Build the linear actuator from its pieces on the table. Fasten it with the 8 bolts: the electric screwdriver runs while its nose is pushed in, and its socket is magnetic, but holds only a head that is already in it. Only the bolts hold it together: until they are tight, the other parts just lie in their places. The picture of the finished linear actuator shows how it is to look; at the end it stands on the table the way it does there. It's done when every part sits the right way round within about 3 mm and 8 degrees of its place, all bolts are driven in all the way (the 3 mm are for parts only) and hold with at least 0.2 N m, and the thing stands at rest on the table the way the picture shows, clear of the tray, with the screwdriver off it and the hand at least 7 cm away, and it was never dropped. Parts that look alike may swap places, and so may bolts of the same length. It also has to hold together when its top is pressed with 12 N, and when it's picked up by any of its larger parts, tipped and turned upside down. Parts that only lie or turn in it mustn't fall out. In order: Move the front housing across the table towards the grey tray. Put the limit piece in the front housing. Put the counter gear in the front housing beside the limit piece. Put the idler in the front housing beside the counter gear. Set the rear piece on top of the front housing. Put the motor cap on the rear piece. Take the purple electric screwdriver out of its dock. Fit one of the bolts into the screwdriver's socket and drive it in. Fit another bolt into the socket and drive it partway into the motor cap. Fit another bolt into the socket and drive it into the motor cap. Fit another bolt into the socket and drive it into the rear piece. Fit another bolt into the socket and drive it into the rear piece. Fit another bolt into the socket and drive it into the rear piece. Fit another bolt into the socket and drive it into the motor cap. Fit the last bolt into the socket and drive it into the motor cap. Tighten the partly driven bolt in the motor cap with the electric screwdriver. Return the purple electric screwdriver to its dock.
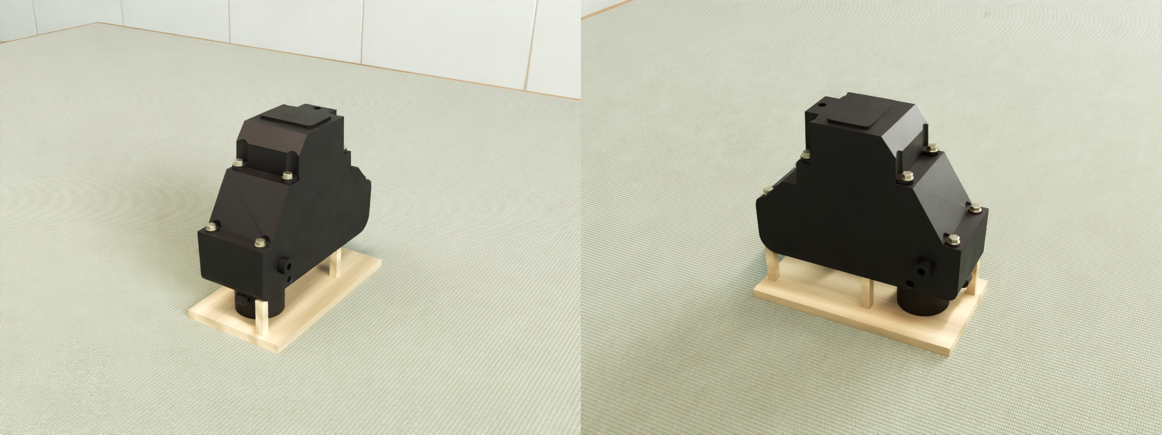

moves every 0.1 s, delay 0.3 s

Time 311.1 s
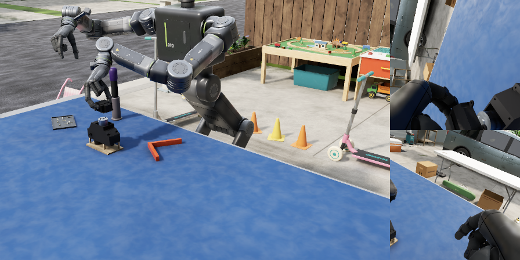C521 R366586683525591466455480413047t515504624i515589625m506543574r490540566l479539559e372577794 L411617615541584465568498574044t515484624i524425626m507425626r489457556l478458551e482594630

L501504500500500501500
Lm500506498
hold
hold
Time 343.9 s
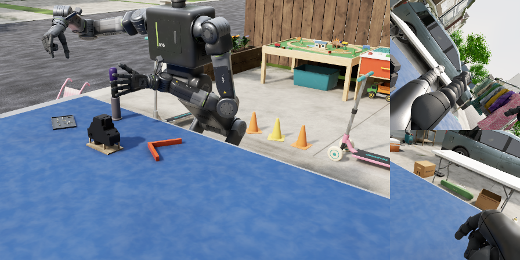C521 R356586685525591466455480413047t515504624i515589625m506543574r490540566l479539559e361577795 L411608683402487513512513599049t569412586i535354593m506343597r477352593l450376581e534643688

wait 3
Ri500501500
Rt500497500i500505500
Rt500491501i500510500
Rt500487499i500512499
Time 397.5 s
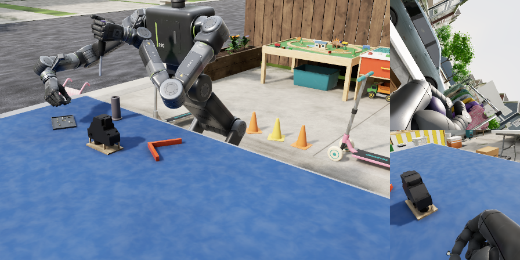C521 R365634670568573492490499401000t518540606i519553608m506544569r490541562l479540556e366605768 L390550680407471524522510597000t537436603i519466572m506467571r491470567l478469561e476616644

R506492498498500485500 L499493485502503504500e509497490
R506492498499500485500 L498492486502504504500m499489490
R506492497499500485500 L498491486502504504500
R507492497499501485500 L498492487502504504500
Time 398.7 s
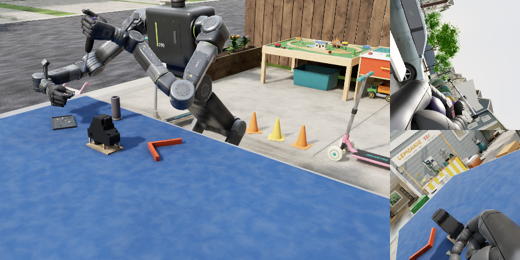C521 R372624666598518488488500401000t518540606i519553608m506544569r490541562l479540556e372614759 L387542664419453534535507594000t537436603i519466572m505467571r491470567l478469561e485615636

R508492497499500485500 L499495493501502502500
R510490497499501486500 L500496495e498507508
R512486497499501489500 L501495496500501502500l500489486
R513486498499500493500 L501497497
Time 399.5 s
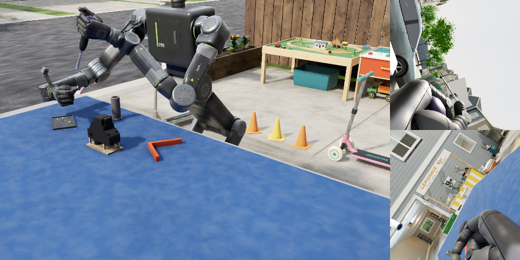C521 R379616664597481488488500401000t518540606i519553608m506544569r490541562l479540556e379621757 L386539658424446537540507592000t537436603i519466572m505467571r491470567l478469561e485619641

hold
Lr500489485
hold
hold
hold
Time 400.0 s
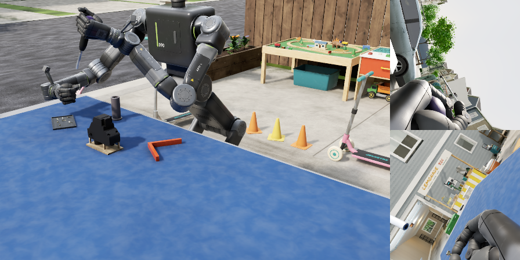C521 R380615664597480488488500401000t518540606i519553608m506544569r490541562l479540556e379621758 L386539658425446537540506591000t537436603i519466572m505467571r491470567l478469561e485619641

Lm500489488
hold
hold
Lr499489486
hold
hold
Li503488485
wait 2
Lr498489486
L501498501
L499499502499500499500
L496501504498500497500i502488485
L491504508496500494500
L485507511494500490500m499489489
L478509515492500487500e489477483
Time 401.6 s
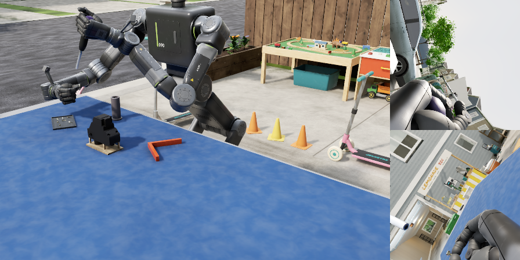C521 R380615664597480488488500401000t518540606i519553608m506544569r490541562l479540556e379621758 L385539658424446537540507591000t537436603i520466572m506467571r491470567l478469561e485619641

L473511517490500484500r499489486
L471513519490500483500
L471514520490500483500e481469489
L476515517492500486500l499490486
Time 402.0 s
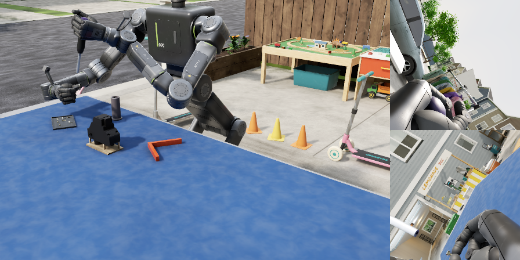C521 R380615664597480488488500401000t518540606i519553608m506544569r490541562l479540556e379621758 L378544663418461541541509591000t537436603i520466572m505467571r491470567l478469561e482614638

L483514513493500489500
L492512507i501487485
L499508502
L502504501
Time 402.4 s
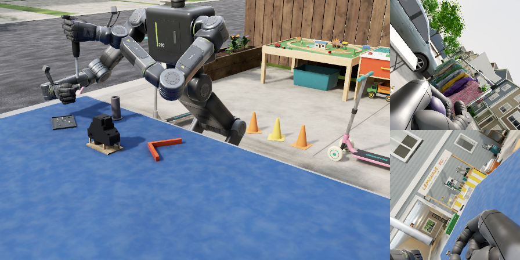C521 R380615664597480488488500401000t518540606i519553608m506544569r490541562l479540556e379621758 L366551670412483545543511589000t537436603i520466572m505467571r491470567l478469561e475603634

hold
L502498501499501499500
Lm500489488
hold
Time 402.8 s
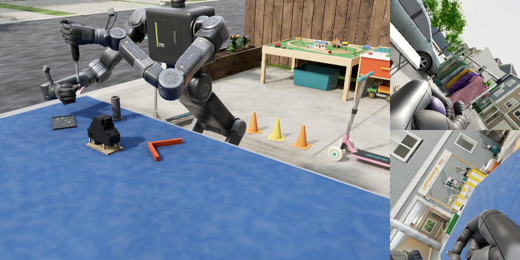C521 R380615664597480488488500401000t518540606i519553608m506544569r490541562l479540556e379621758 L365555671412487545544512589000t537436603i519466572m505467571r491470567l478470561e474604634

hold
Li502488485
hold
Lr500489486l500489486
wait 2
Lm500489489
Lr499489486
hold
Li502488485
hold
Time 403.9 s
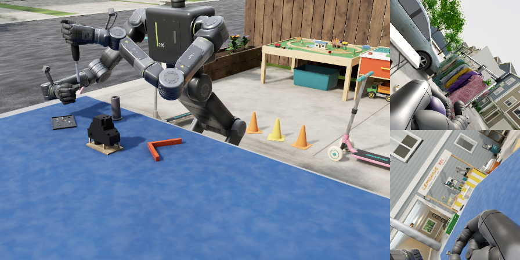C521 R380615664597480488488500401000t518540606i519553608m506544569r490541562l479540556e379621758 L365555672412488546545512589000t537436603i519466572m506467571r491470567l478469561e475603634

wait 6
Ll500489487
hold
Lr498489486
hold
Ll499490486
hold
hold
hold
hold
Lr499489486
hold
Li503488485
hold
hold
Lm500490488
hold
hold
Li502488485r500489485
hold
hold
hold
hold
Ll500490485
hold
Lr499489486
Lm499489489
hold
hold
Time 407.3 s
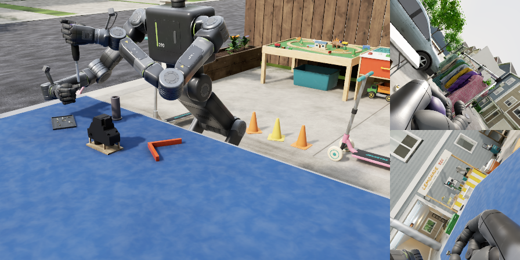C521 R380615664597480488488500401000t518540606i519553608m506544569r490541562l479540556e379621758 L365555672412488546545512589000t537436603i520466572m505467571r491470567l478470561e475603634

hold
hold
Li501487485r498489486l500489486
hold
hold
hold
hold
Lm500489489r499489486
hold
Li502488485
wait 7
Lm500489488l499489487
hold
Lr500489486
hold
hold
Li503488485
hold
Lr499489486
hold
hold
Li502488485
hold
Ll500490486
hold
hold
hold
hold
hold
Lr498489486
Ll499490486
hold
hold
hold
hold
hold
Li501488485l500490486
Lr499489486
hold
hold
hold
hold
hold
Li502488485
Lr500489485
hold
hold
hold
hold
hold
hold
Ll500490485
Lr499489486
hold
hold
Ll500489486
hold
hold
hold
hold
hold
Lr498489486
hold
Lm499489489
Li503488485
hold
Lr499489486
hold
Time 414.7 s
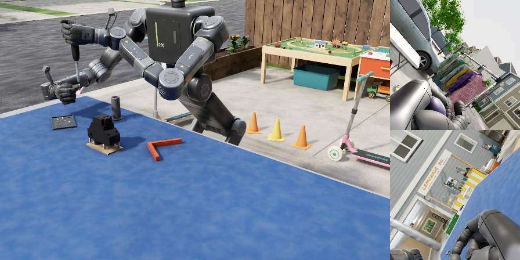C521 R380615664597480488488500401000t518540606i519553608m506544569r490541562l479540556e379621758 L365555672412488546545512589000t537436603i520466572m505467571r491470567l479469561e475603634

hold
Lm500489489l500489487
Li502488485
hold
hold
hold
hold
hold
Ll499490486
hold
hold
Lr500489486
hold
Lm500489488
hold
hold
Lr499489486
Li501488485
hold
hold
hold
hold
hold
hold
Li502488485
Ll500489486
hold
Lr498489486
hold
hold
hold
hold
Lr499489486
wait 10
Lr500489486
hold
hold
Li503488485
hold
Ll499490486
hold
Li502488485r499489486
hold
hold
hold
hold
hold
hold
Lr498489486l500489486
hold
hold
hold
hold
hold
Lm499489488
hold
Lr499489486
hold
Li501488485
hold
R501498500499500501500
R501496499498501501500
R501494499497501501500
R502493500497501501500e498499501
R502494500497501502500 Li502488485r500489486e500498498
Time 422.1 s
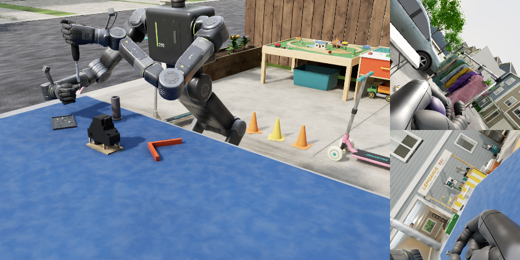C521 R380615664597480488488500401000t518540606i519553608m506544569r490541562l479540556e379621758 L365555672412488546545512589000t537436603i519466572m505467571r491470567l478469561e475603634

R501494500 Lm500489489
R500495500499501501500
R501497500499501500500
hold
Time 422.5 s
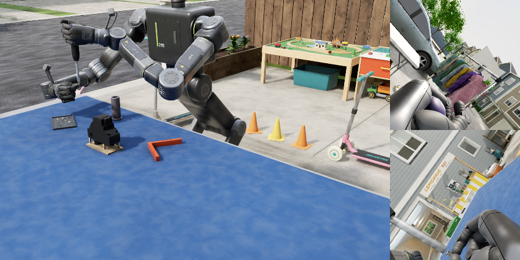C521 R380613663598482487486496401000t518540606i519553608m506544569r490541562l479540556e379621758 L365555672412488546545512589000t537436603i519466572m505467571r491470567l478469561e474603634

R502498500
hold
hold
R501498500 Lr499489485
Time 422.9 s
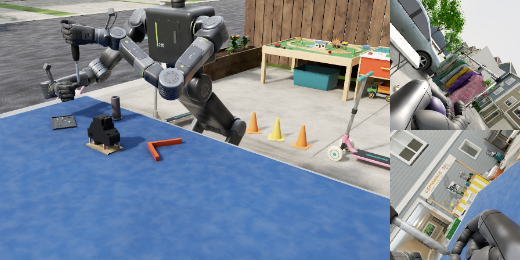C521 R380612663597482487485494401000t518540606i519553608m506544569r490541562l479540556e379621759 L365555672412488546545512589000t537436603i519466572m505467571r491470567l478469561e474603634

R501497500
hold
R502497500
hold
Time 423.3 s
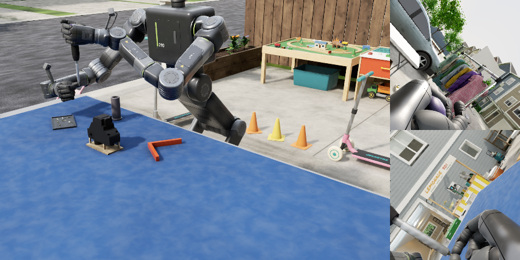C521 R380611663597482487485494401000t518540606i519553608m506544569r490541562l479540556e379621759 L365555672412488546545512589000t537436603i519466572m505467571r491470567l478469561e474603634

hold
R501500500 Lm500489488
R501501500
R502500500
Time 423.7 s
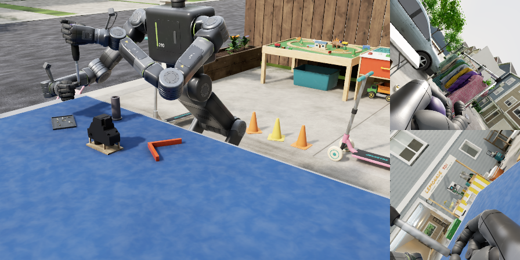C521 R380611663597482487485494401000t518540606i519553608m506544569r490541562l479540556e379621759 L365555672412488546545512589000t537436603i519466572m505467571r491470567l478469561e474603634

hold
R502498501 Li503488485r498489486
hold
R501497500 Ll499490486
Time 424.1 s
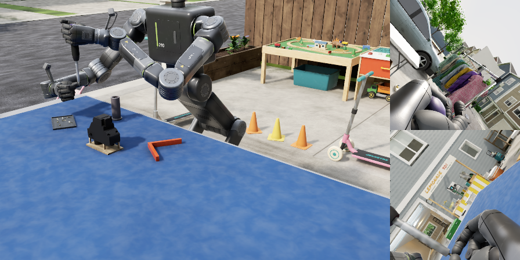C521 R380611663597482487485494401000t518540606i519553608m506544569r490541562l479540556e379621759 L365555672412488546545512589000t537436603i519466572m506467571r491470567l478469561e475603634

hold
Li502488485
hold
L502499500r499489486
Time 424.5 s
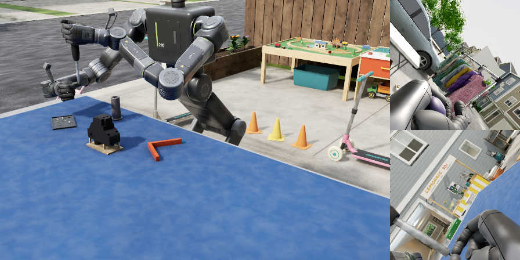C521 R380611663597482487485494401000t518540606i519553608m506544569r490541562l479540556e379621759 L365555672412488546545512589000t537437603i520466572m506467571r491470567l478469561e474603634

R501501501
R501503500
R502505500
R502506500 Ll500489486
R502506500
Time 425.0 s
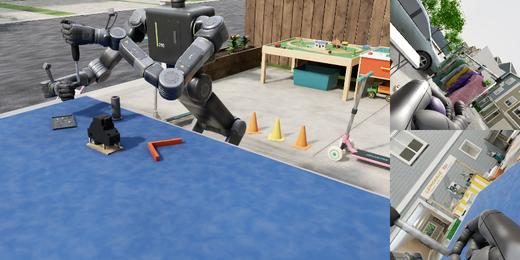C521 R380611663597482487485494401000t518540606i519553608m506544569r490541562l479540556e379621759 L365555672412488546545512589000t537436603i520466572m506467571r491470567l478470561e475603634

hold
R501501500
hold
Ri500499500
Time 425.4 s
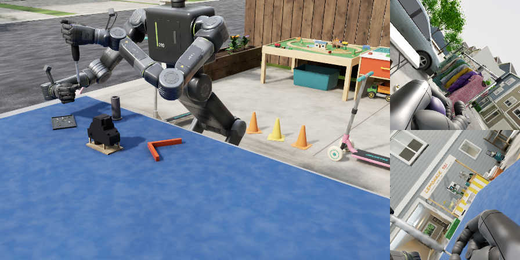C521 R380614663597482487485494401000t518541606i519553607m506544569r490541562l479540556e380622758 L365555672412488546545512589000t537436603i520466572m506467571r491470567l478469561e475603634

Lr500489486
hold
hold
Rt500501499
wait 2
Rt500501500
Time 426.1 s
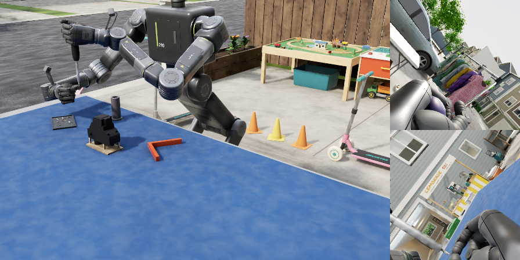C521 R380614663597482487485494401000t518541606i519552608m506544569r490541562l479540556e380622758 L365555672412488546545512589000t537436603i520466572m506467571r492470567l478469561e475603634

Lr499489486
hold
hold
Li501488485
hold
hold
hold
Lr498489486
Li502488485
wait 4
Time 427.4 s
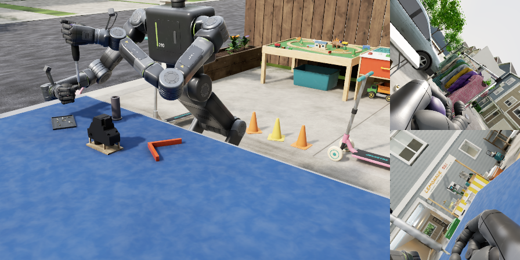C521 R380614663597482487485494401000t518541606i519553608m506544569r490541562l479540556e380622758 L365555672412488546545512589000t537436603i519466572m506467571r491470567l478469561e475603634

Lr499489486
hold
hold
hold
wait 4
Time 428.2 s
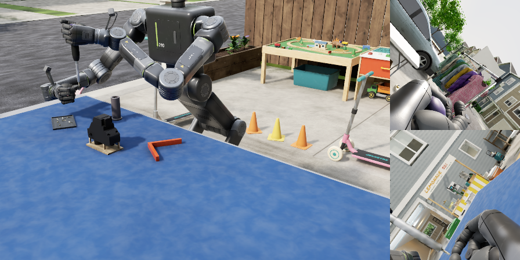C521 R380614663597482487485494401000t518541606i519553608m506544569r490541562l479540556e380622758 L365555672412488546545512589000t537436603i519466572m506467571r491470567l478469561e475603634

Lr500489486
hold
hold
Ll500489487
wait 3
Li503488485
Lr499489485
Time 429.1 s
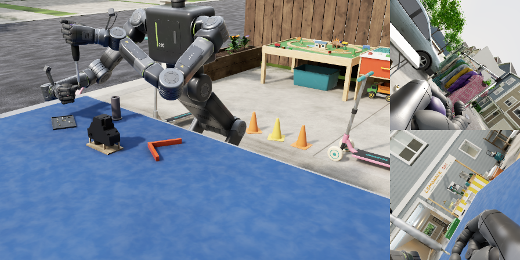C521 R380614663597482487485494401000t518541606i519553608m506544569r490541562l479540556e380622758 L365555672412488546545512589000t537436603i519466572m506467571r491470567l478469562e475603634

hold
Li502488485l499490486
hold
hold
hold
hold
Lr498489486
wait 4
Lr499489486
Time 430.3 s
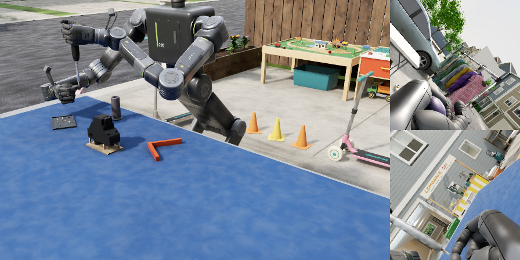C521 R380614663597482487485494401000t518541606i519553608m506544569r490541562l479540556e380622758 L365555672412488546545512589000t537436603i520466572m506467571r491470567l478470561e475603634

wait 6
Ll500489487
hold
hold
Lr500489486
hold
hold
hold
hold
Li501488485
Lr499489486
hold
hold
hold
L501497500i502488485
R499500500t500499500i500501500m500500502r500500501l500499501 L501493500
R496501500t500497500i500503500r500500502l500499502 L503491498
R492503499501500501500t500496500i500504500m500500502l500499503 L508494491500499499500m499489489e506495492
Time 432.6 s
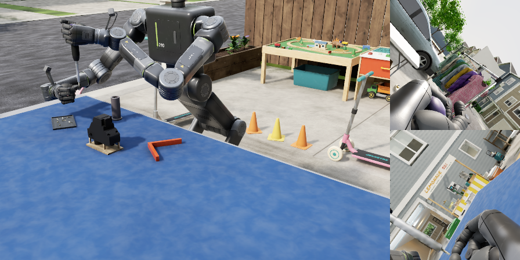C521 R380614663597482487485494401000t518541606i519553608m506544569r490541562l479540556e380622758 L365555672412488546545512589000t537436603i519466572m506467571r491470567l478469561e475603634

R490506496501500503500m500500502r500500502l500500502 L514501481500497499500e515500488
R493510488503501508500m500500502r500500502 L520509470500496500500e526506486
R497512480504502512500m500500502l500500501 L524515464500496500500r498489485
R500511474505503514500m500500502r500499501 L527517460500496500500e538520494
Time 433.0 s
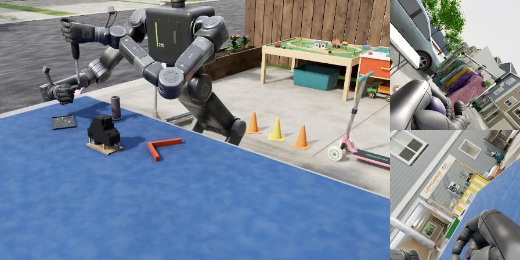C521 R378615663597482487485494401000t518539606i519555608m506544571r490541563l479539558e379621757 L366553670412488546544511589000t537436603i519466572m505467571r491470567l478469561e475602633

R502512473505503515500r500499501 L528518458500496500500
R502512473505502515500 L527519457500496500500
R501512474505502516500 L526520458500496500500e541509492
R502511473504502516500 L525521462500496500500
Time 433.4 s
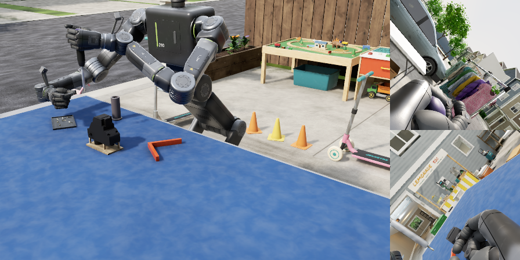C521 R376621656599496484484497401000t518537606i519557608m506544574r490541565l479539560e377617750 L374558657409488540539511591000t537436603i519466572m505467571r491470567l478469562e487607628

R503511474504502516500 L521522469500497500500m500490488r499489486
R504510476503502516500 L514524480500498500500e522518511
R503509478503502515500 L507524490l499490486
R502509481503501514500 L503524497500499499500
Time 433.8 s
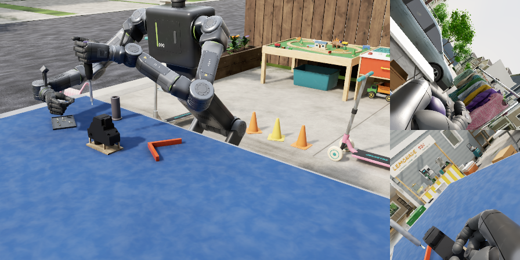C521 R376627645597518482482500402000t518537606i519557608m506544574r490540566l479539560e375613742 L384567639407487535534511593000t537436603i519466572m505467571r491470567l478469561e503612626

R502506483502501512500 L502522499
R502504488501501509500 L501518500i503488485
R502502492501501505500 L501512501r500489486
hold
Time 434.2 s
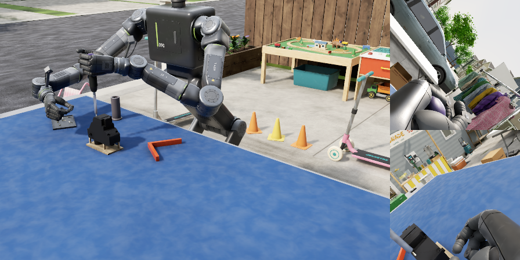C521 R376632636591537481480501402000t518537606i519557608m506544574r490540566l479539560e375609736 L388577633407487533532511594000t537436603i519466572m505467571r491470567l478470561e511619631

R501499500500500501500 L501500501
hold
Ll500489487
Li502488485
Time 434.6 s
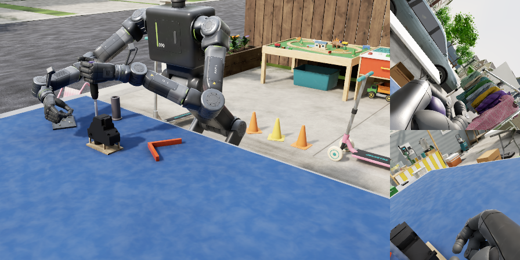C521 R377634632587545482479501402000t518537606i519557608m506544574r490540566l479539560e375608733 L388583633406487533532510594000t537437603i520466572m505467571r491470567l478470561e512623635

hold
hold
Lm500489489
Lr499489485
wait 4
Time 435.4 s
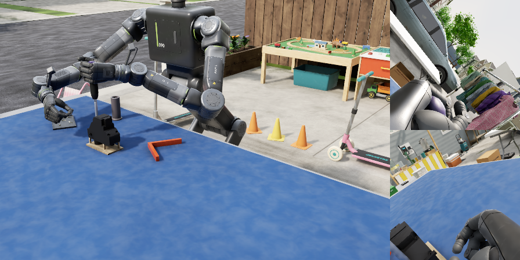C521 R377634632587546481479500402000t518537606i519557608m506544574r490540566l479539560e375608733 L388583633406487533532510594000t537436603i520466572m505467571r491470567l478469561e512623635

hold
hold
hold
hold
Lr498489486
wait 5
Lr499489486
hold
Lm500490488
hold
hold
hold
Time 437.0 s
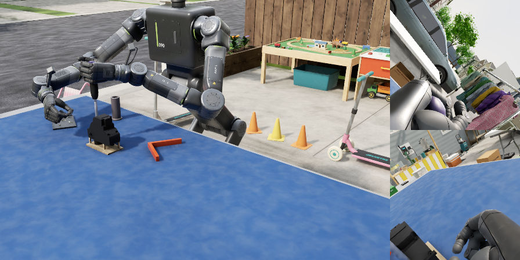C521 R377634632587546481479500402000t518537606i519557608m506544574r490540566l479539560e375608733 L388583633406487533532510594000t537436603i520466572m506467571r491470567l478469561e512623635

hold
hold
Li501488485
Lr500489486
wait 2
Lt498498499
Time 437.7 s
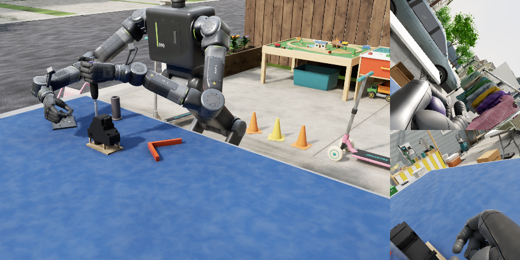C521 R377634632587546481479500402000t518537606i519557608m506544574r490540566l479539560e375608733 L388583633406487533532510594000t537436603i519466572m506467571r491470567l478469561e512623635

Li502488485
hold
L501499501r499489486
L500500502
L500501502
L500502502m500489489
L501502502
L501501501
hold
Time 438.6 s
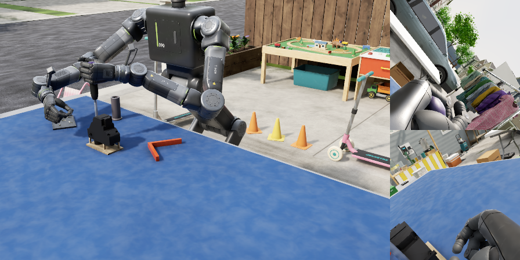C521 R377634632587546481479500402000t518537606i519557608m506544574r490540566l479539560e375608733 L387584634406487533532510594000t537436603i519466572m506467571r491470567l478469561e512623635

hold
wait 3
Li503488485
hold
Lr498489486
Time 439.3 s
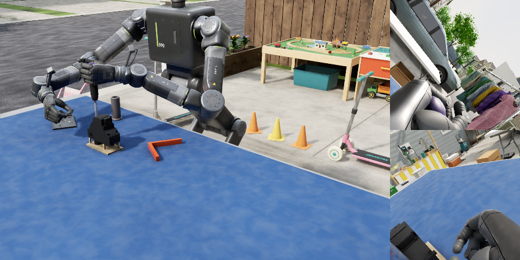C521 R377634632587546481479500402000t518537606i519557608m506544574r490540566l479539560e375608733 L387584634407487533532510594000t537436603i519466572m506467571r491470567l478469561e512624636

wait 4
Lr499489486
hold
Lm499490488
hold
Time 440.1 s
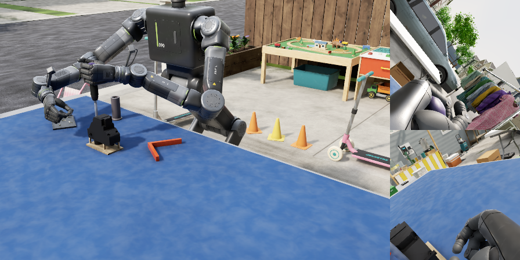C521 R377634632587546481479500402000t518537606i519557608m506544574r490540566l479539560e375608733 L387584634406487533532510594000t537437603i520466572m505467571r491470567l478469561e512624636

Li502488484
hold
hold
hold
Lm500489488
Li502488485
hold
hold
Lr500489486
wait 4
Lr499489486
Lm500489489
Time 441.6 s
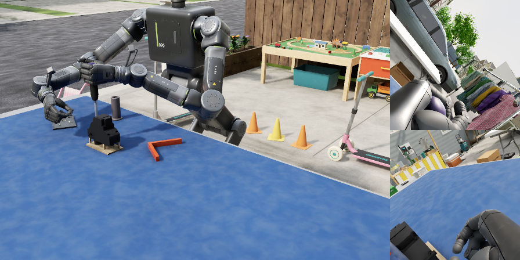C521 R377634632587546481479500402000t518537606i519557608m506544574r490540566l479539560e375608733 L387584634407487533532510594000t537437603i519466572m505467571r491470567l478469561e512624636

hold
hold
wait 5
Ll499489488
hold
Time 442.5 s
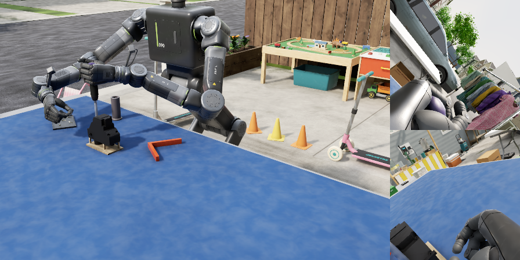C521 R377634632587546481479500402000t518537606i519557608m506544574r490540566l479539560e375608733 L387584634407487533532510594000t537437603i519466572m506467571r491470567l478469561e512624636

hold
L500499501
hold
L501500501l499490487
Lr498489486
L501500501
Lm500490488
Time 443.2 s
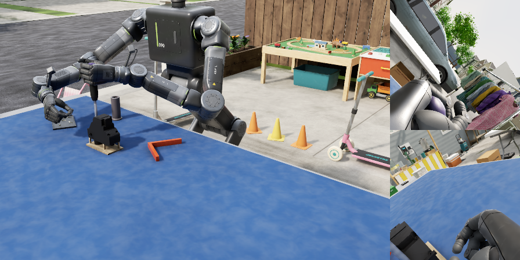C521 R377634632587546481479500402000t518537606i519557608m506544574r490540566l479539560e375608733 L387585634407487533532510594000t537437603i519466572m506467571r491470567l478469562e512624636

L500500501
Ll500490487
L501500501
L501500501r499489485
hold
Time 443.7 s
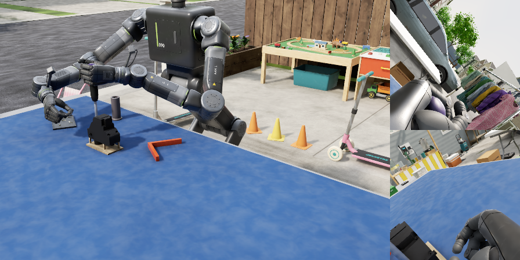C521 R377634632587546481479500402000t518537606i519557608m506544574r490540566l479539560e375608733 L387585634406487533532510594000t537437603i519466572m505467571r491470567l478469562e512624637

L501499500l500489486
L501499500
L501500500500500500500
Lr500489486
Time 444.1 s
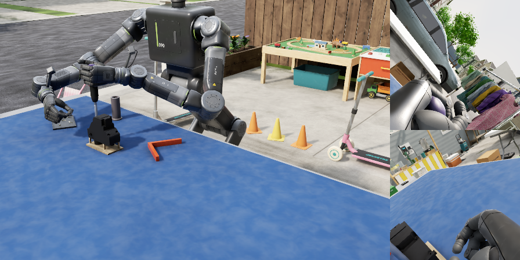C521 R377634632587546481479500402000t518537606i519557608m506544574r490540566l479539560e375608733 L387586634406487533532510594000t537437603i519466572m506467571r491470567l478469562e512625637

L501500501
hold
hold
hold
